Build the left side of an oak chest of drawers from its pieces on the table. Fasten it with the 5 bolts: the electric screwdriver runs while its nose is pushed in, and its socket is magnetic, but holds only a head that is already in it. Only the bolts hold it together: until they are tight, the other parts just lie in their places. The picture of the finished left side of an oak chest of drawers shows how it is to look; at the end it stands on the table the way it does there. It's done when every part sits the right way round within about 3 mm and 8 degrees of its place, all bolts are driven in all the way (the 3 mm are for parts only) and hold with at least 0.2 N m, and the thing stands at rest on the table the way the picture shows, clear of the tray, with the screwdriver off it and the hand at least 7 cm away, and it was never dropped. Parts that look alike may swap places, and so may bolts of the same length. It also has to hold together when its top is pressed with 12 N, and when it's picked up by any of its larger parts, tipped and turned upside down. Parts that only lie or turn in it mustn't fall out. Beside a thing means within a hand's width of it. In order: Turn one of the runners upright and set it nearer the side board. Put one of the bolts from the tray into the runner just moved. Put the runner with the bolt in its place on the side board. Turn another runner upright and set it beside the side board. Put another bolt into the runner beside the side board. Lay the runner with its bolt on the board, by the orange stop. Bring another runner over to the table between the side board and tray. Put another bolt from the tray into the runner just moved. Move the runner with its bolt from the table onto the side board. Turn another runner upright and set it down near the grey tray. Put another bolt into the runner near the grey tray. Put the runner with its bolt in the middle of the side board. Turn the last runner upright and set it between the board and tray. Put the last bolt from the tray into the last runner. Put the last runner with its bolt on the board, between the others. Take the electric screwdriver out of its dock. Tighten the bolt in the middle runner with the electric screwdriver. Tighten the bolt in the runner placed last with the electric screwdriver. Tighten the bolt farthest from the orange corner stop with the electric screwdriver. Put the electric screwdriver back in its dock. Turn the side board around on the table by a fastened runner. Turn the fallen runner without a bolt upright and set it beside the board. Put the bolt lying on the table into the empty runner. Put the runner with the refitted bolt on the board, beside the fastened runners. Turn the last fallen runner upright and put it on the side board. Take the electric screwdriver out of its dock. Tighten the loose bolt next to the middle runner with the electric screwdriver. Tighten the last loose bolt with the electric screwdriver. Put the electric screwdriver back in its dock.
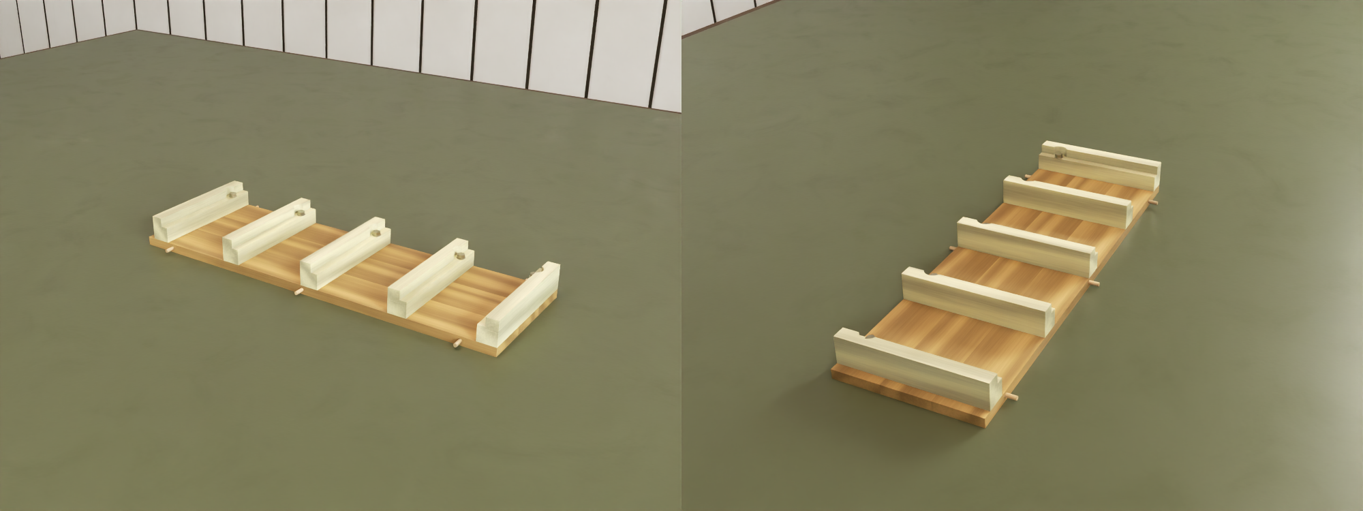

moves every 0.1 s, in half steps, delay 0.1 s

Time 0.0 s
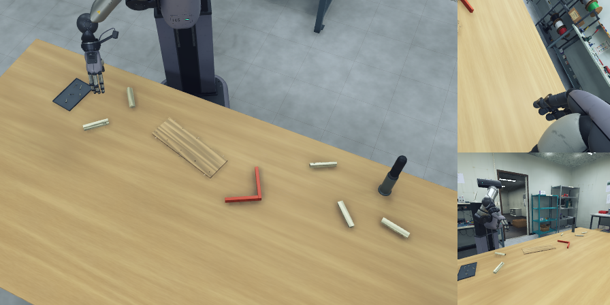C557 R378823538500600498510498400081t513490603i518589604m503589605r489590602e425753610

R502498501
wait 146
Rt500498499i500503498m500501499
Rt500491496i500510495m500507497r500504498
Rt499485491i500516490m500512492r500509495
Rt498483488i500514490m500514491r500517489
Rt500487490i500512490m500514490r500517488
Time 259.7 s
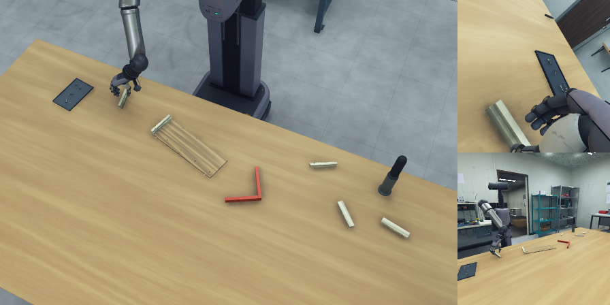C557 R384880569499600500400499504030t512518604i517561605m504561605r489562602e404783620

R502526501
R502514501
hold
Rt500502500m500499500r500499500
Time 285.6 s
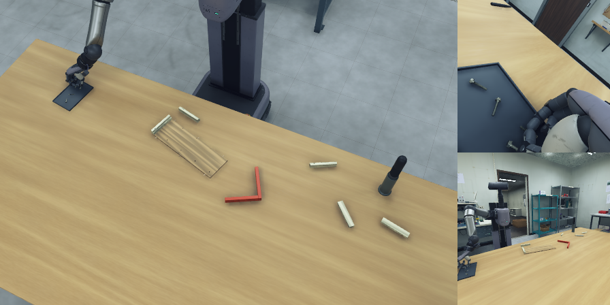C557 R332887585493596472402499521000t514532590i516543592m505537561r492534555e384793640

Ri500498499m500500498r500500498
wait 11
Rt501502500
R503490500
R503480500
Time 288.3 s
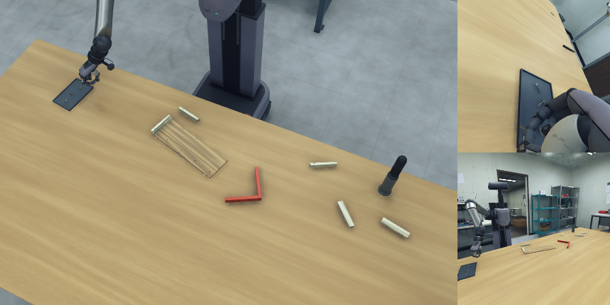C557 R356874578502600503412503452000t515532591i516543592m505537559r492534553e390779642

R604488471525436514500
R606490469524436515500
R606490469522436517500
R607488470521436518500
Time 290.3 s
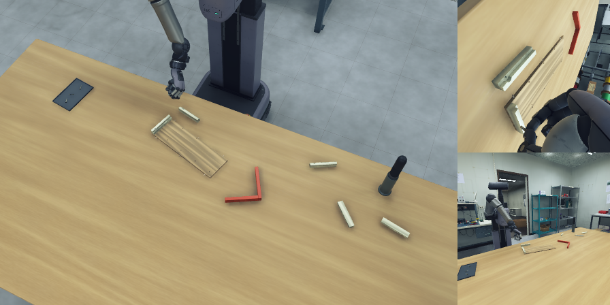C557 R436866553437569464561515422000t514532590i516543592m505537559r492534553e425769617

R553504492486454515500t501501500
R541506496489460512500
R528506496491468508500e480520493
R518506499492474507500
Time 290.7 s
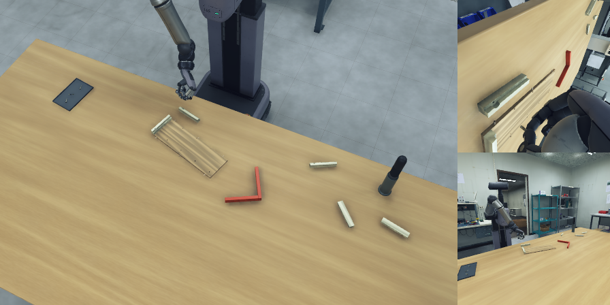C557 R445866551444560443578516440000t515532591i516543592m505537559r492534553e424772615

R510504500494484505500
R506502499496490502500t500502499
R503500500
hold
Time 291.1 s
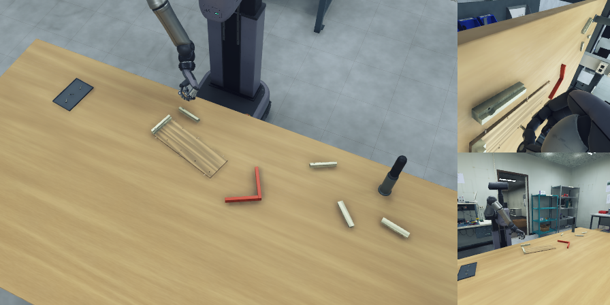C557 R447867550448557436583516447000t515532591i516543592m505537559r492534553e422774615

hold
hold
hold
R502504501
R500512503
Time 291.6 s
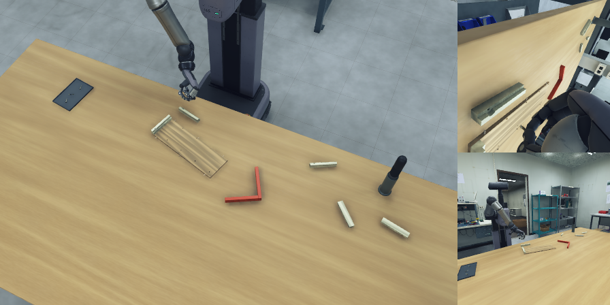C557 R447867550448557436583516447000t515532591i516543592m505537559r492534553e421774615

R500522503
R500530503
R500532503
R500530503
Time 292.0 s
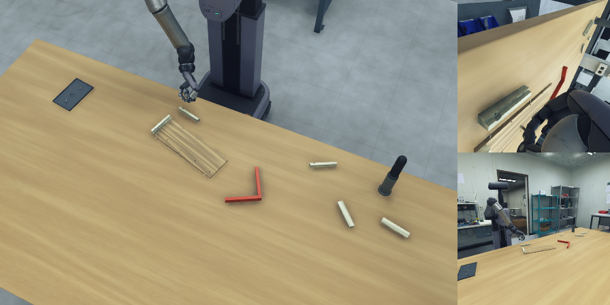C557 R447871550448557436583516447000t515532591i516543592m505537559r492534553e421777612

R499520502
R500512500
hold
hold
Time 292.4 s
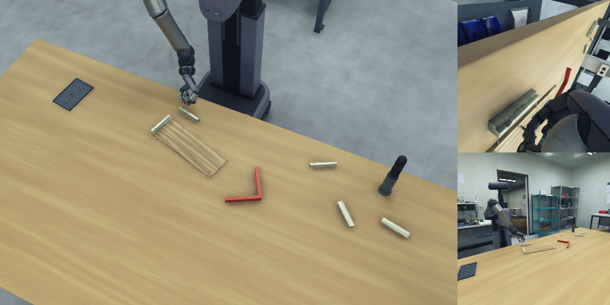C557 R447874550448557436583516447000t515532591i516543592m505537559r492534553e421780611

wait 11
R502500501499500502500
R502508501490500503500
R502516501480498503500
R500522500472498504500
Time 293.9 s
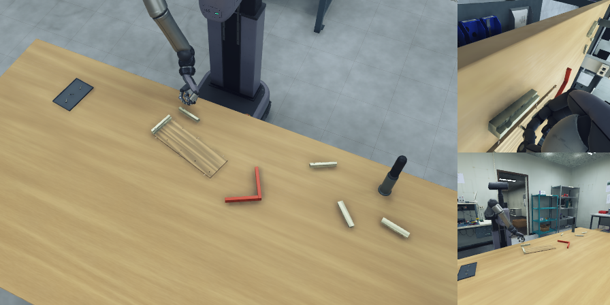C557 R447875550448555435583515447000t515532591i516543592m505537559r492534553e421782610

R500524500470498503500
R499522502470498503500e490558480
R500518503476498502500
R500512503482498501500
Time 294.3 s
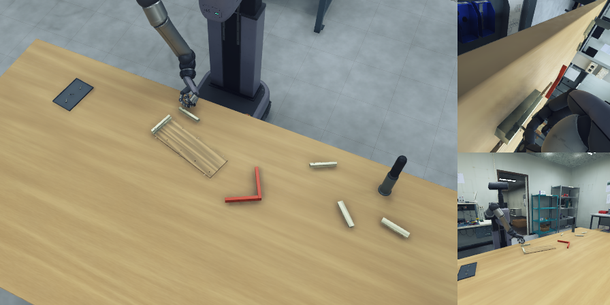C557 R447878550448543426584508446000t515532591i516543592m505537559r492534553e420791607

R500508500
R500504500
R500502497
R500502497499500502500
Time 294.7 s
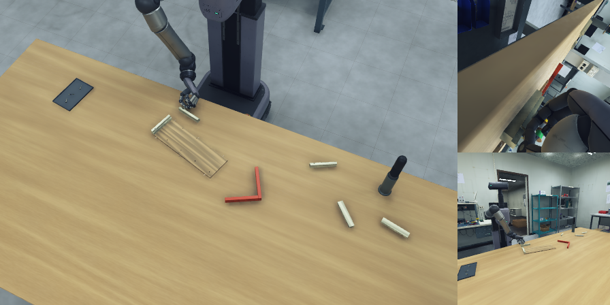C557 R447879550448538423584505446000t515532591i516543592m505537559r492534553e419794606

R500502497
hold
R500500500
hold
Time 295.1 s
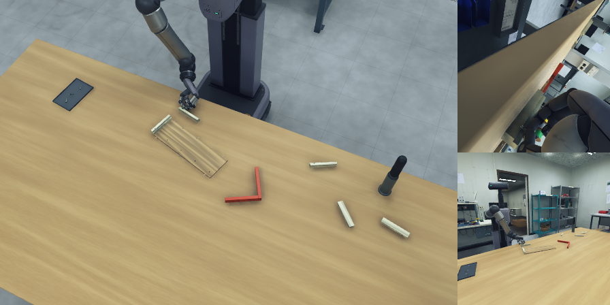C557 R446879550448538423584505446000t515532591i516543592m505537559r492534553e420794606

hold
hold
hold
hold
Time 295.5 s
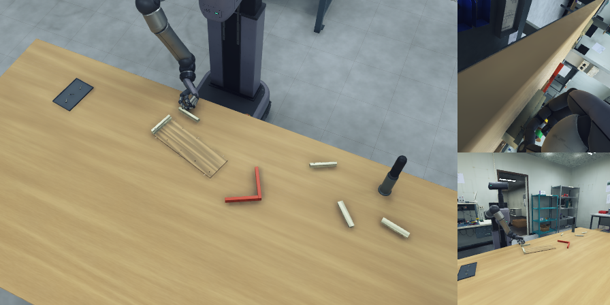C557 R446880550448538423584505446000t515532591i516543592m505537559r492534553e420794606

hold
hold
hold
hold
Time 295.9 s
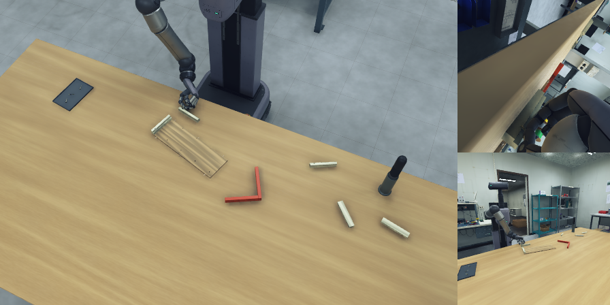C557 R446880550448538423584505446000t515532591i516543592m505537559r492534553e420794606

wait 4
R502498501498500499500
R503496502497500500500
R503494502496500499500
R503490502493500500500
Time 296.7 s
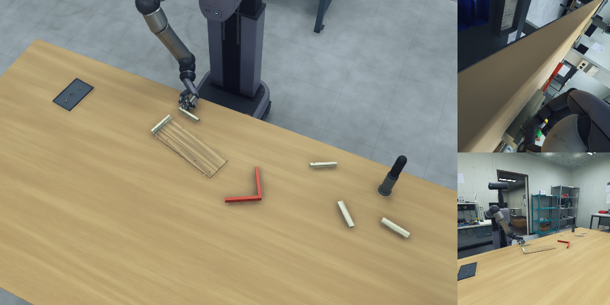C557 R446879550448537423584505446000t515532591i516543592m505537559r492534553e420794606

R500490500490500500500
R498492499490500500500
R497496498490498500500
R498498496
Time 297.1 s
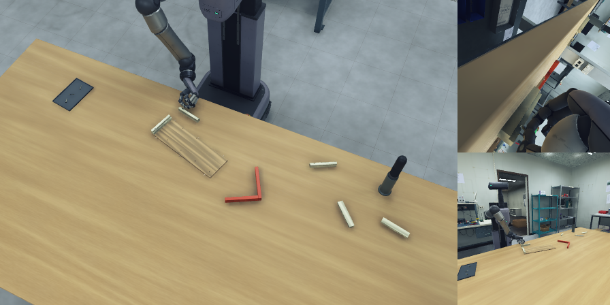C557 R446878550448532421584501446000t515532591i516543592m505537559r492534553e419795605

R498500496494500501500
hold
hold
R500500500
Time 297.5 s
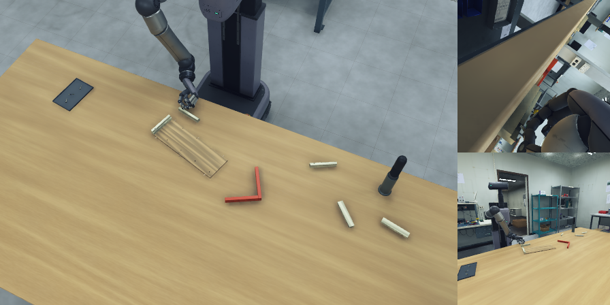C557 R446878549448531420584500446000t515532591i516543592m505537559r492534553e419796605

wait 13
R500502500
R500508500
Rt499501499
hold
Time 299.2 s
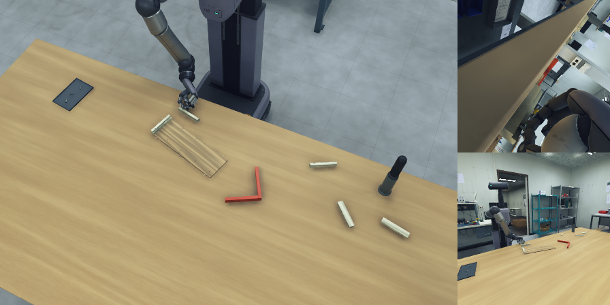C557 R445879549448531420584500446000t515532591i516543592m505537559r492534553e419797605

R503502500
hold
Rt501502500
hold
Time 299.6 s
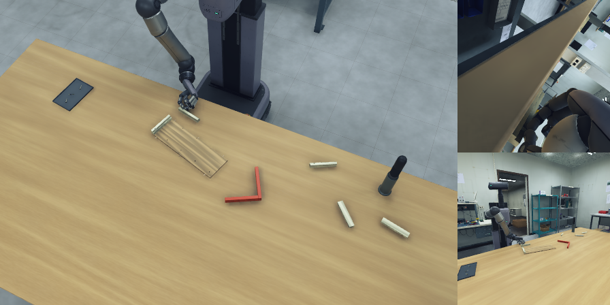C557 R446879549448531420584500446000t514532590i516543592m505537559r492534553e419797605

hold
hold
hold
hold
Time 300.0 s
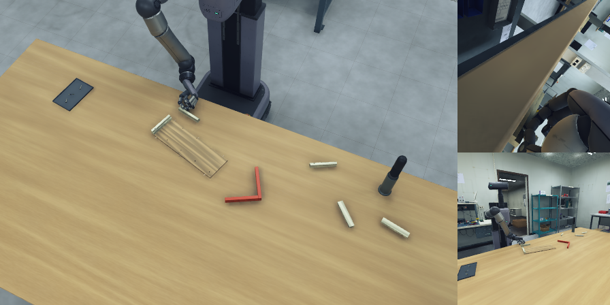C557 R446879549448531420584500446000t514532591i516543592m505537559r492534553e420797605

hold
R502498501
R500494503
R500492503
